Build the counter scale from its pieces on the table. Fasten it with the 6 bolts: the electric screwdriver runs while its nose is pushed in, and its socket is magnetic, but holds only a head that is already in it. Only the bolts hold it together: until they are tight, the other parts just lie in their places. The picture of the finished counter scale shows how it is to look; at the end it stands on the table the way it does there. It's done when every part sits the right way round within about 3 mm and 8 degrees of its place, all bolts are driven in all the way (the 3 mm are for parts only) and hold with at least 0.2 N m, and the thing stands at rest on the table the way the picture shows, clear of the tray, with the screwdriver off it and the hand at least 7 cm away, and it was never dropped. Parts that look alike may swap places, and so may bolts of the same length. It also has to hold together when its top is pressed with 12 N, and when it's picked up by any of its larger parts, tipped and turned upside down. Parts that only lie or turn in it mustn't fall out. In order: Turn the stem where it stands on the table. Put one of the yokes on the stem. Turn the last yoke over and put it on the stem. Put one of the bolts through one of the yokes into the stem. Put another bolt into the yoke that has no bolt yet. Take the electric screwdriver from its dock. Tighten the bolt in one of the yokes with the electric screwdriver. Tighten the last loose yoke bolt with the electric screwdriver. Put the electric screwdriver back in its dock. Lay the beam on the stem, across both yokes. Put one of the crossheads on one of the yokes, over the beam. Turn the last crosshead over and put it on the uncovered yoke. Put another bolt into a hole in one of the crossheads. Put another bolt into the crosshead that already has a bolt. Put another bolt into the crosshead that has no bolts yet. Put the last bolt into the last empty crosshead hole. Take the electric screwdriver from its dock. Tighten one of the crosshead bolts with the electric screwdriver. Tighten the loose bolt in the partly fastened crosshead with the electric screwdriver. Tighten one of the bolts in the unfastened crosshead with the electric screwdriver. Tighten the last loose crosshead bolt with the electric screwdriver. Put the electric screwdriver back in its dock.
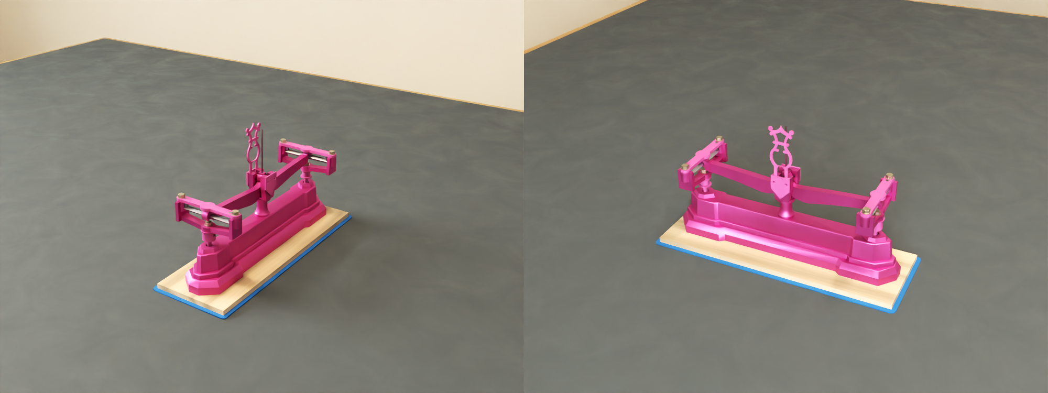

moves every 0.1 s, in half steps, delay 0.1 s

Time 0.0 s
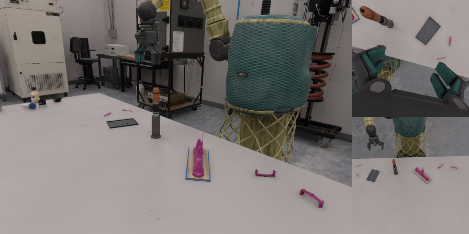C518 R461525538500600500428500570112e514385609

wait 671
R503500495 B500500506
R506500482500496500500 B500500519
R511500460500492500500 B500500533
R517500444500490500500 B500500544
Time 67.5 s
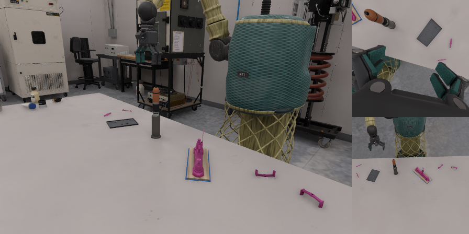C518 R463525530500600499424500565112e512386601

R523500443500490500500 B500500555
R524498449500490500500 B500500564
R524498457500492500500 B500500570
R521500468500494500500 B500500572
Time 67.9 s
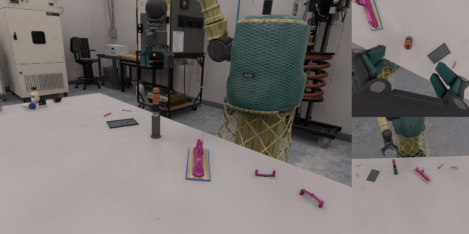C518 R480525493500600500410500544112e511386573

R516500482500496500500 B500500572
B500500569
R497498505 B500500563
R487498514498502500500 B500500555
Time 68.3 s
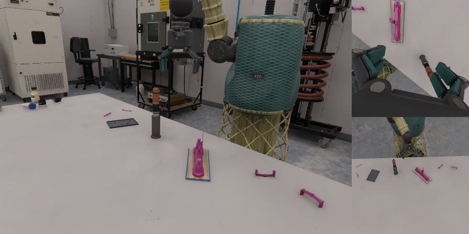C518 R506525463500600501402500522112e515386550

R477500522498506500500 B500500544
R469500531500508500500 B500500532
R460500537500510498500 B500500518
R453498541500512498500
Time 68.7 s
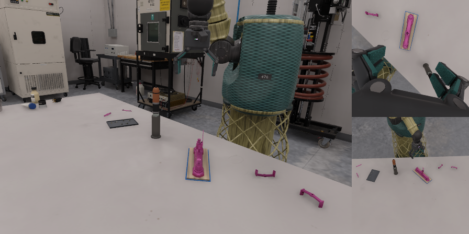C518 R515525456500600500401500514112e516386546

R455498540500510500500e482498535
R469500531500508502500
R485500514
R497500503
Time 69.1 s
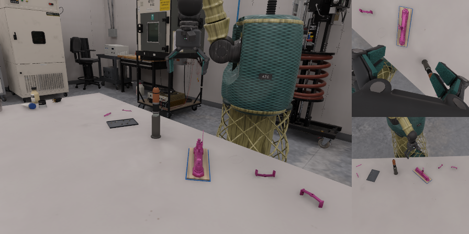C518 R506525463500600500402500521112e514385551

R499500502
hold
hold
hold
